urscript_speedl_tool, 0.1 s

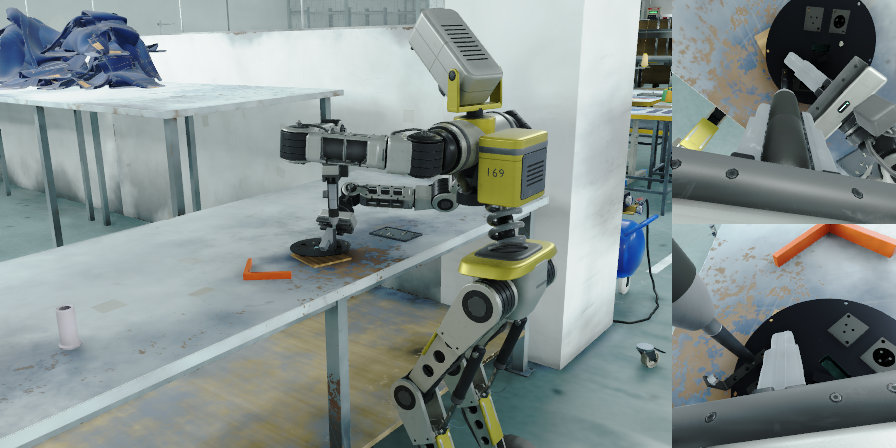R -53 606 1909, -41 57 -71, -87 0 50, 0. L -19 472 1894, 1 100 1, 14 -1 99, 30. Base. Camera 649, -1 27 96, 100 3 0

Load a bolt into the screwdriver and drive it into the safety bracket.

speedl(in_tool([0.000, 0.000, 0.000, 0.00, 0.00, 0.00]), a=5) # right
rq_move(255) # right
speedl(in_tool([-0.017, 0.007, 0.001, 0.00, 0.00, 0.00]), a=5) # left
rq_move(208) # left
set_base([0.000, 0.000, 0.00])
